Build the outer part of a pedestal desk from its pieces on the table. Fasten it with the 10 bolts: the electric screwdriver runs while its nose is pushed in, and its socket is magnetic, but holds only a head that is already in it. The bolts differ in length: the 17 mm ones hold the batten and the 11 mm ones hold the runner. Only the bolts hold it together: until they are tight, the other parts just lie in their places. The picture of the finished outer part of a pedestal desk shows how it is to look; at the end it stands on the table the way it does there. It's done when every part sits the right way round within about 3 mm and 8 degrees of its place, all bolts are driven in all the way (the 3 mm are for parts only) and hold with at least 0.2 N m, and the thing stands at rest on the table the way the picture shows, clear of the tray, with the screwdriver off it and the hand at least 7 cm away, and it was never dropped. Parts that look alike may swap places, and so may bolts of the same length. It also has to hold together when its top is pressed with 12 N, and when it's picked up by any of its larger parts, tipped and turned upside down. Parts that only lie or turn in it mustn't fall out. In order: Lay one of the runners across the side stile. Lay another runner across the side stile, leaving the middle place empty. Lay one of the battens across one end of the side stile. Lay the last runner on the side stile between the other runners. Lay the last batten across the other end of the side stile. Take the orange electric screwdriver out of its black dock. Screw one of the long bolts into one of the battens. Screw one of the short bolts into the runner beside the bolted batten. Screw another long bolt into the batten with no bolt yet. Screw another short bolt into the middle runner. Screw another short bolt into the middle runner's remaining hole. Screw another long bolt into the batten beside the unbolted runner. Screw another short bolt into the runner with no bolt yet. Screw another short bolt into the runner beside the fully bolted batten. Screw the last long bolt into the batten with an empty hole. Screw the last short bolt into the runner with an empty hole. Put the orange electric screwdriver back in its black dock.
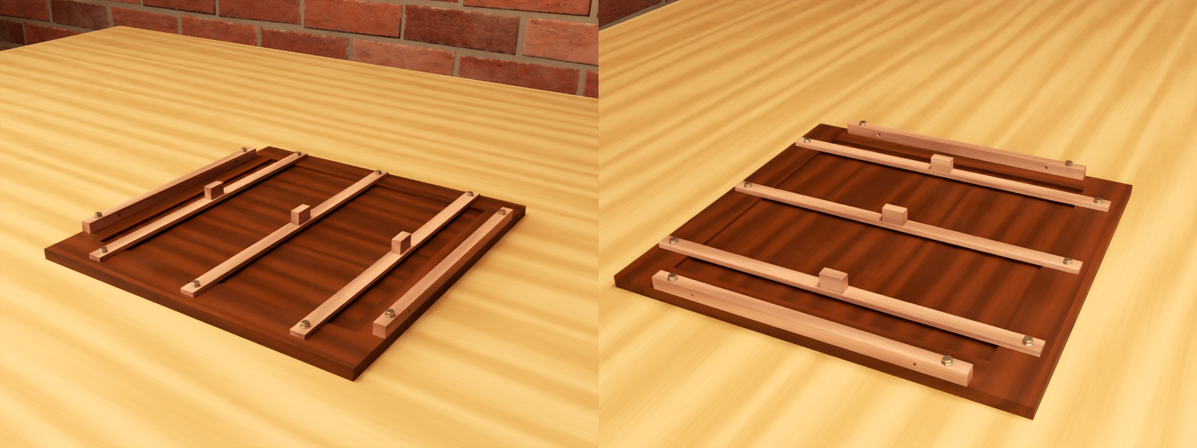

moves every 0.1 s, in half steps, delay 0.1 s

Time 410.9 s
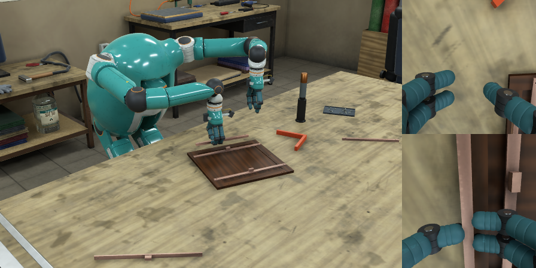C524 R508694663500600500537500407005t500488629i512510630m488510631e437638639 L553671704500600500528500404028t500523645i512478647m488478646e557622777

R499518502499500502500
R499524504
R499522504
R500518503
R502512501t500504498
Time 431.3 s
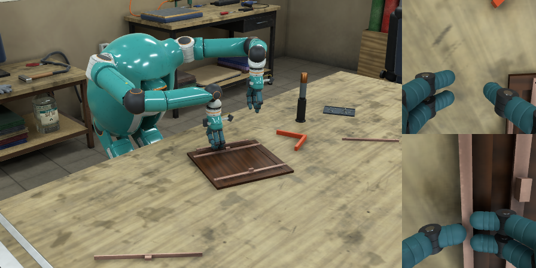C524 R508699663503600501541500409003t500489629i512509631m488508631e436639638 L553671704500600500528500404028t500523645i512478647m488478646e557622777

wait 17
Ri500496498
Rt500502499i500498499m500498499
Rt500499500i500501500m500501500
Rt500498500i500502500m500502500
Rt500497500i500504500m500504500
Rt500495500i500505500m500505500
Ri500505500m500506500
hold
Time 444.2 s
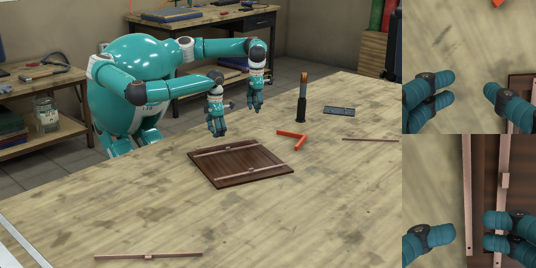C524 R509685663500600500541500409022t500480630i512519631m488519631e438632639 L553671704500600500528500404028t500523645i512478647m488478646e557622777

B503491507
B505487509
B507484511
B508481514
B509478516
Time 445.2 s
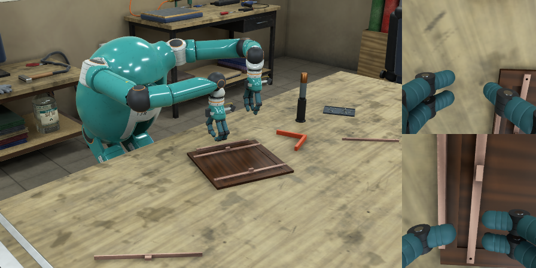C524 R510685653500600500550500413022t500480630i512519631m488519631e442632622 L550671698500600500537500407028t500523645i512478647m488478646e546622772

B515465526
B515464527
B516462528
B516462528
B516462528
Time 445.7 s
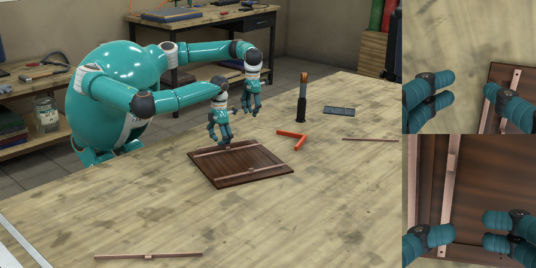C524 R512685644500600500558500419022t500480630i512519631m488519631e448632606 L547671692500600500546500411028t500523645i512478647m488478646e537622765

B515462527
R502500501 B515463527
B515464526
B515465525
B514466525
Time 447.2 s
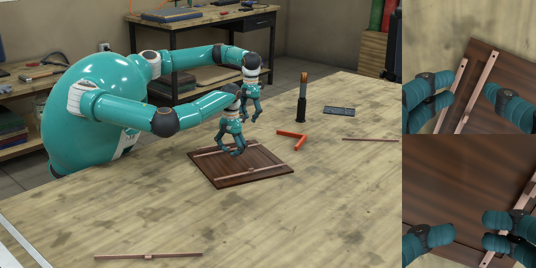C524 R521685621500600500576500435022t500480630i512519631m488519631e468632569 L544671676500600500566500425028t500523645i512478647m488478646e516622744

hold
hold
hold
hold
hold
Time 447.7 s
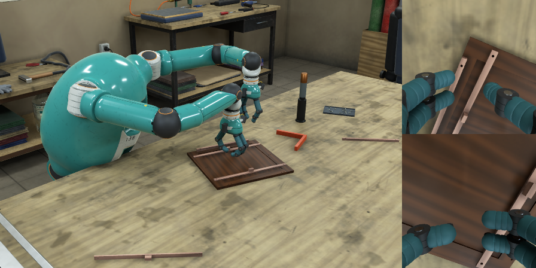C524 R522685620500600500576500435022t500480630i512519631m488519631e469632568 L544671676500600500567500425028t500523645i512478647m488478646e516622744

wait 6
Rt500499501i500501501m500501501
Rt500491508i500508507m500508507
Rt500474516i500527516m500528516
Rt500457516i500542516m500542516
Rt500456508i500545508m500546508
Rt500472502
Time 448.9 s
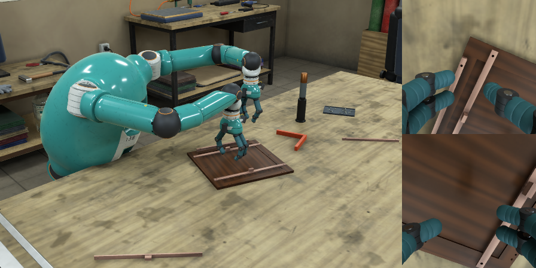C524 R522685620500600500576500435069t500457645i512543646m488543646e469632568 L544671676500600500567500425028t500523645i512478647m488478646e516622744

Rt500484498i500516498m500516498
hold
hold
hold
hold
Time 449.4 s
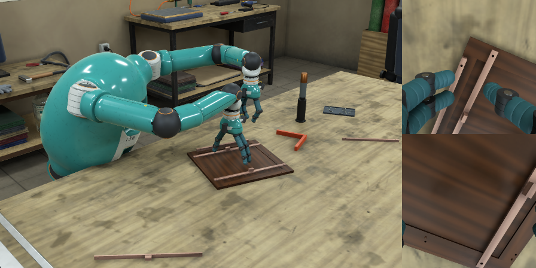C524 R522685620500600500576500435126t500425646i512574647m488574647e469632568 L544671676500600500567500425028t500523645i512478647m488478646e516622744

hold
Rt500501500
R494498491500502500500t500504501i500497501m500497501
R488496479500504500500t500508503i500493502m500493502
R481496464500506500500t500516505i500487504m500487504
R475494452500510500500t500519505i500485504m500485504
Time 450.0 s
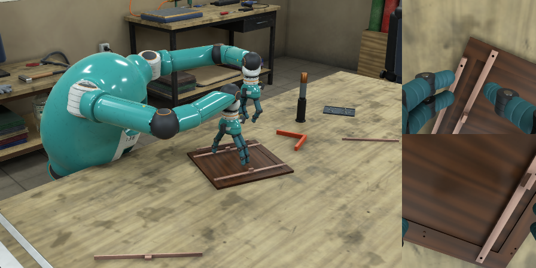C524 R520684617500600500575500434123t500430647i512570648m488570648e467631566 L544671676500600500567500425028t500523645i512478647m488478646e516622744

R468492435500514500500t500521503i500484503m500484503
R463492421500516500500
R462492413500516500500t500510499i500492500m500492500
R461490410500516503500t500507498i500494499m500494499
R463488411500516503500t500507498i500493499m500493499
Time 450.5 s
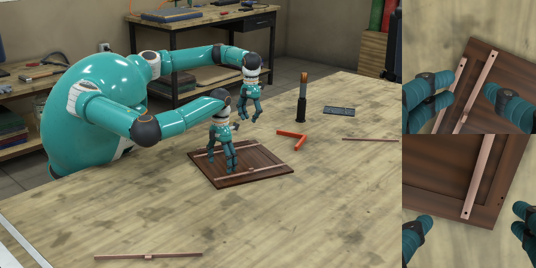C524 R510682597501600500565499424081t500454651i512552651m488552651e456630550 L544671676500600500567500425028t500523645i512478647m488478646e516622744

R460490412500518500500t500507497i500492498m500492498
R455490413500518500500t500509496i500490497m500490497
R450490412499518502500t500510496i500490497m500490497
R452494413499516502500t500515494i500482495m500482495
R456496414500516500500t500494498i500500498m500500498
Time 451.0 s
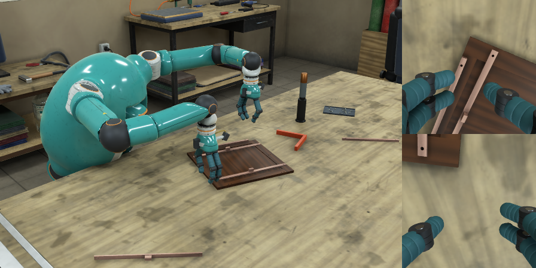C524 R498679573500600500552500414054t500467646i512538648m488538648e436627536 L544671676500600500567500425028t500523645i512478647m488478646e516622744

R458498415500518500500t500489500i500505499m500505499
R459500416499518502500t500493502i500503501m500503501
R458500415499516502500t500497501i500502501m500502501
R456502411500516500500t500503500i500497500m500497500e430472484
R453504409500518500500t500505499i500496499m500496499
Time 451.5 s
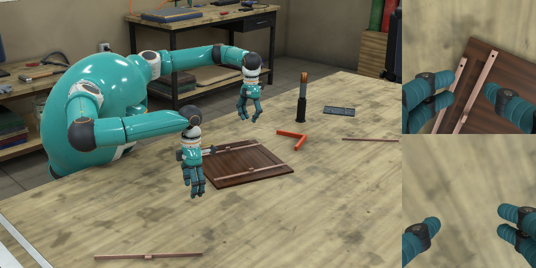C524 R486679550500600500538500407057t500462646i512537647m488537647e417623528 L544671676500600500567500425028t500523645i512478647m488478646e516622744

R453506409500518500500t500512498i500491499m500491499
R453510409500516500500t500519496i500486498m500486498
R454512410500516500500t500521495i500483497m500483497
R453512412500518500500t500516496i500485497m500485497
R455512413499518502500t500493503i500502502m500502502
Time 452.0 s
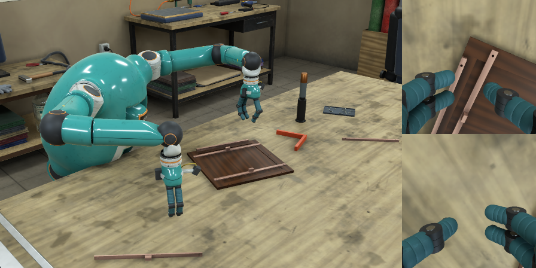C524 R473681525500600500522500402021t500483641i512521644m488521644e400617526 L544671676500600500567500425028t500523645i512478647m488478646e516623744

R456510414499516502500
R455508416500516500500t500490505i500506503m500506503
R462506426498514499500t500497502
R470506439498512499500t500501500i500499500m500499500
R479504458500510500500
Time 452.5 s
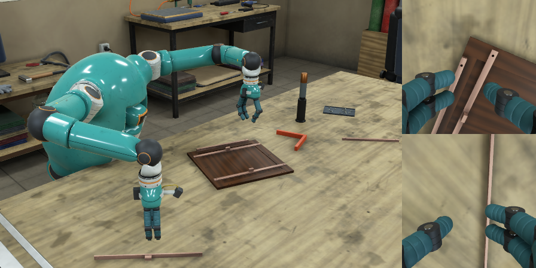C524 R461684503500600500507500400032t500475646i512524647m488524647e392614527 L544671676500600500567500425028t500523645i512478647m488478646e516623744

R484504471
R491502486499502502500
hold
R500500500
hold
hold
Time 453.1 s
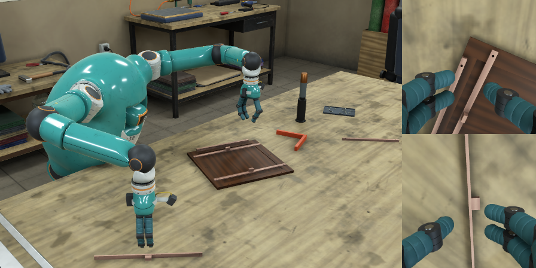C524 R458684497500600500503500400030t500476645i512523647m488523647e391614527 L544671676500600500567500425028t500523645i512478647m488478646e516623744

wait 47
Rt500499500i500501500m500501500
R509506501
R516514505t500496500i500504500m500504500
R530526510
R541534512t500496500
R532540511i500502500m500502500
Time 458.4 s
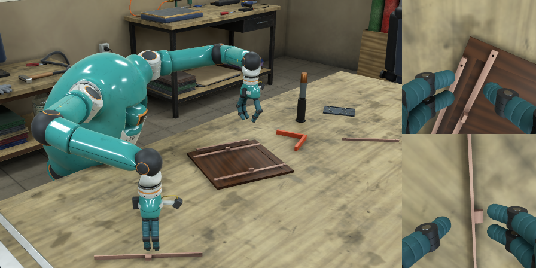C524 R463688499500600500503500400037t500472645i512527647m488527647e394617526 L544671676500600500567500425028t500523645i512478647m488478646e516623744

R515538506e516510499
R505530506 Le500500500
R501520508
R496514512
R500498510
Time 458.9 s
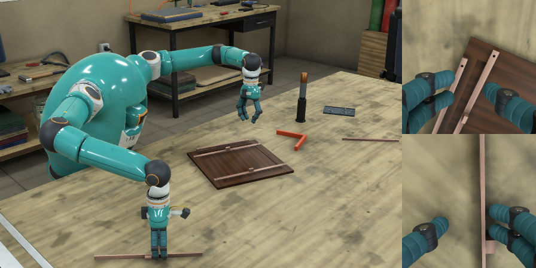C524 R466697501499600500503500400040t500471645i512528647m488528647e399622526 L544671676500600500567501425028t500523645i512478647m488478646e516623744

R498500513
R499500514
R500496510
R499490504
R496478492
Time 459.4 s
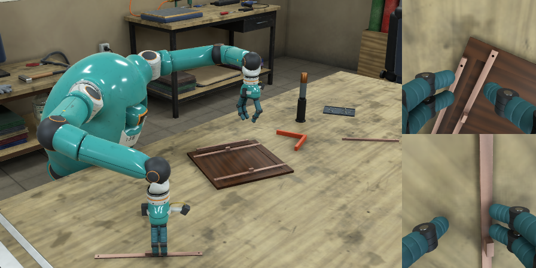C524 R466696504500600500503500400041t500471645i512528647m488528647e397620526 L544671676500600500567500425028t500523645i512478647m488478646e516623744

R488468479
R472464470
R462464467
R469472475
R481484486
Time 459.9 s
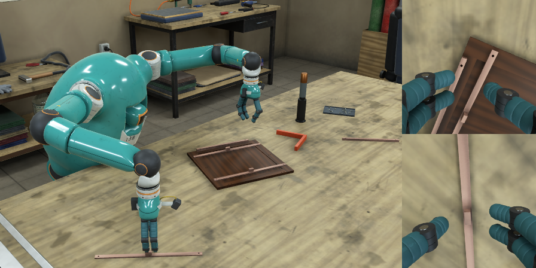C524 R460687498500600500503500400041t500471645i512528647m488528647e393616526 L544671676500600500567500425028t500523645i512478647m488478646e516623744

R492494494
hold
hold
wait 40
R500504503
R500512510
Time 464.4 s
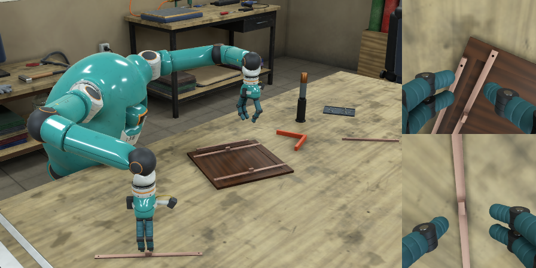C524 R458686497500600500503500400041t500471645i512528647m488528647e392615527 L544671676500600500567500425028t500523645i512478647m488478646e516623744

R499526512
R500538507
R499540504
R500532503
R499524502
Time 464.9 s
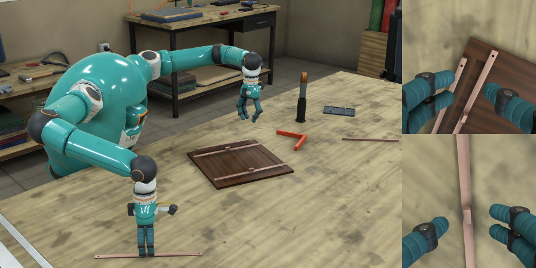C524 R458693499500600500503500400041t500471645i512528647m488528647e392616526 L544671676500600500567500425028t500523645i512478647m488478646e516623744

R499518502
R500512500
hold
R500500500
hold
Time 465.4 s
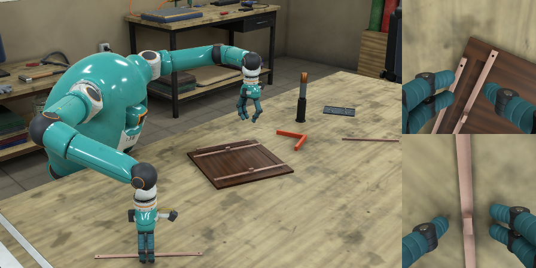C524 R458698499500600500503500400040t500471645i512528647m488528647e392618526 L544671676500600500567500425028t500523645i512478647m488478646e516623744

hold
hold
hold
R500502500
R500504500
R500506500
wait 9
Rt500500501
Rm500501500
hold
hold
hold
Rt500507500i500493500m500493500
Rt500513500i500488500m500488500
R500504500t500506500i500495500m500495500
